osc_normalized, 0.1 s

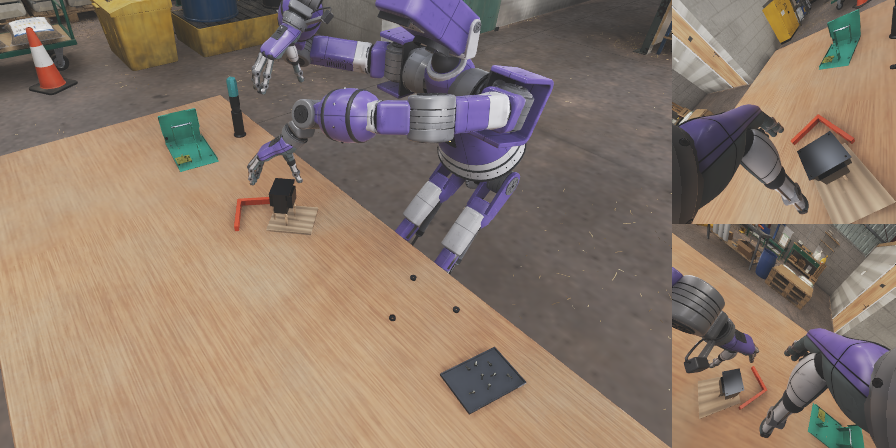R 471 -220 384, 0 0 -100, 100 0 0, 96, tips 15 -12 123, 21 106 124, 4 106 125, -13 107 122. L 562 -126 180, -1 1 -100, -72 70 1, 96, tips 15 12 123, 21 -105 125, 4 -107 125, -13 -107 122. Base. Camera 1012 750 845, -45 -61 -65, -80 60 0

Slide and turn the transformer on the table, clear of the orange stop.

[0.000, 0.000, 0.000, 0.000, 0.000, 0.000, -1.00, 0.000, 0.000, 0.000, 0.000, 0.000, 0.000, 0.000, 0.000, 0.000, 0.000, 0.000, 0.000, -0.007, -0.010, -0.009, 0.000, 0.000, 0.000, -1.00, 0.000, 0.000, 0.000, 0.000, 0.000, 0.000, 0.000, 0.000, 0.000, 0.000, 0.000, 0.000, 0.000, 0.000, 0.000]
